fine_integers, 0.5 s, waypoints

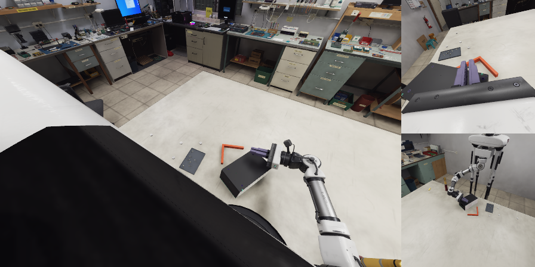R 687 43 137, -9 96 -26, 100 10 1, 6. Base. Head 35 50. Camera 233 44 711, 53 37 -77, 57 -82 0
68698,4332,13741,-13135,-14637,-10215,601,0,0,0,6106,8717

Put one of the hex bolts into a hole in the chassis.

68911,4000,13628,-13275,-14354,-10248,0,1,0,0,6086,8720
